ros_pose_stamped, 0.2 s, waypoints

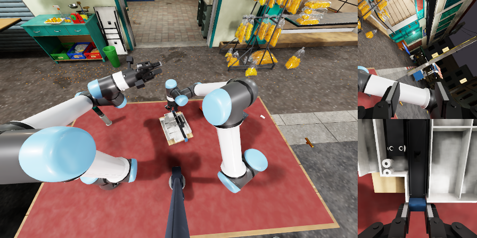R 556 7 43, 1 0 -100, -31 95 0, 20. L 421 64 524, 35 -93 10, -46 -8 88, 50. Camera -89 -5 852, 56 -4 -83, -6 -100 0
right_pose: {position: {x: 0.5564, y: 0.0066, z: 0.0430}, orientation: {x: -0.158, y: 0.987, z: -0.002, w: 0.005}}
right_gripper: {position: 0.0199}
left_pose: {position: {x: 0.4214, y: 0.0643, z: 0.5239}, orientation: {x: 0.671, y: -0.040, z: 0.301, w: 0.677}}
left_gripper: {position: 0.0498}

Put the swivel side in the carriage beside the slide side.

right_pose: {position: {x: 0.5564, y: 0.0065, z: 0.0400}, orientation: {x: -0.159, y: 0.987, z: -0.002, w: 0.006}}
right_gripper: {position: 0.0000}
left_pose: {position: {x: 0.4215, y: 0.0642, z: 0.5240}, orientation: {x: 0.668, y: -0.038, z: 0.300, w: 0.680}}
